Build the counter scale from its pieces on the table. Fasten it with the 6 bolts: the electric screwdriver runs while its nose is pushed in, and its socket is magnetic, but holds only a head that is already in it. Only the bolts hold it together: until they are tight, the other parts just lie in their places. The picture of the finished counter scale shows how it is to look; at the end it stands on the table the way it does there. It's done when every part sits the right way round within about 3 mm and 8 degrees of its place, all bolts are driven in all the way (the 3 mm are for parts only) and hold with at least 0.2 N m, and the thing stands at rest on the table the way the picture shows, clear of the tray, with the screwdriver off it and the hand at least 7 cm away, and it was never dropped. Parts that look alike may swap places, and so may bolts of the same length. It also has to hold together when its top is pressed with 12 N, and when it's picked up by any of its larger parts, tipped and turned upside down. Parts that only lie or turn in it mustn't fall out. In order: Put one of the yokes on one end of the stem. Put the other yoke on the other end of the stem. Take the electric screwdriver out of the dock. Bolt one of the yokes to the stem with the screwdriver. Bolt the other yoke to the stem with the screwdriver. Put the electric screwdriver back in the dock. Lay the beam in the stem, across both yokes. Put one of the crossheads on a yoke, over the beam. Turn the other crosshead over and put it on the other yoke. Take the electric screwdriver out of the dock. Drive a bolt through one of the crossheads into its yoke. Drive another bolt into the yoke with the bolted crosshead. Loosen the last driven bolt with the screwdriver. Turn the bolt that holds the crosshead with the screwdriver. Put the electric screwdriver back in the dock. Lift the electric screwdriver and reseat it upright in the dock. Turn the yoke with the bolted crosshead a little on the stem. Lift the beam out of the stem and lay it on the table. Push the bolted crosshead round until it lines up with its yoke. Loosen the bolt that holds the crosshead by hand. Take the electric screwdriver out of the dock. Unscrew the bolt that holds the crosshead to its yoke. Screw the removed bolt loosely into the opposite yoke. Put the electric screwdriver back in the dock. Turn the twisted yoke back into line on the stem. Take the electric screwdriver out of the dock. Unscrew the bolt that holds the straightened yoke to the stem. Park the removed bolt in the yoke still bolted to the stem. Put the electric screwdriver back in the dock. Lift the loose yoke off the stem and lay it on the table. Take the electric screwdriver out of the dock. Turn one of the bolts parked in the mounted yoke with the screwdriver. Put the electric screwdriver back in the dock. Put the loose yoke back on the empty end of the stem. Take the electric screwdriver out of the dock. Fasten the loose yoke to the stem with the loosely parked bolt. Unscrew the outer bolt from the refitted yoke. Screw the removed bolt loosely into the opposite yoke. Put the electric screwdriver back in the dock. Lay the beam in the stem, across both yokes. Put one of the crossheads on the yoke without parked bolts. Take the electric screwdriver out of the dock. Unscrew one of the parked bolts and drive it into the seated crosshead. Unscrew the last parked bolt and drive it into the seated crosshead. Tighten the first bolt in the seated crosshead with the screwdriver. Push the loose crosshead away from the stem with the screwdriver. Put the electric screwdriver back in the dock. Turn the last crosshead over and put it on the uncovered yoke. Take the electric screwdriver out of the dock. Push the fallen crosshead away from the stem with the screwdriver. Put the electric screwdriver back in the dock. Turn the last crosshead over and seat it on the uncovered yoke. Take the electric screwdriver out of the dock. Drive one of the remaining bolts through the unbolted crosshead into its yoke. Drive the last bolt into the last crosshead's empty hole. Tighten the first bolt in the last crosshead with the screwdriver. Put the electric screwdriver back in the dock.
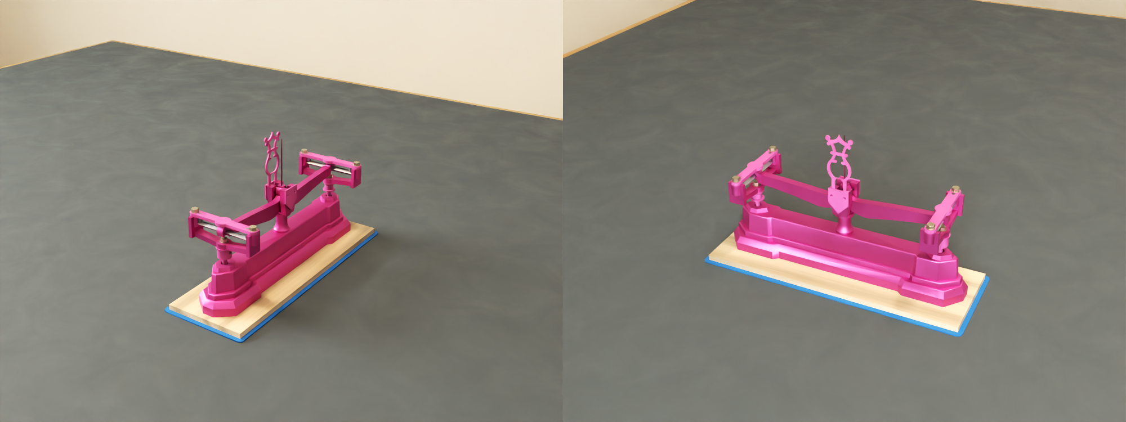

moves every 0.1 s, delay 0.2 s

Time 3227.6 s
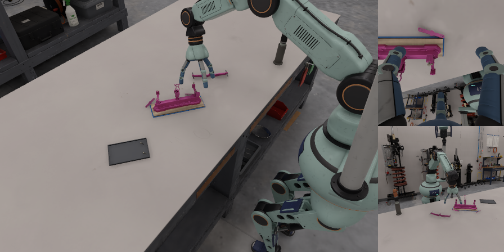C546 R508691490512591461596479482142t500418646i570541646m429541647e557591464

R502516493
R501516493
R501514494
R501511495
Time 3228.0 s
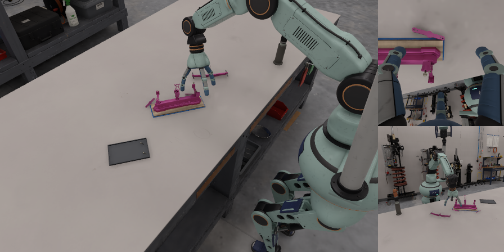C546 R509698487512591461596479482142t500418646i570541646m429541647e556592463

R501507497
R501504498
hold
hold
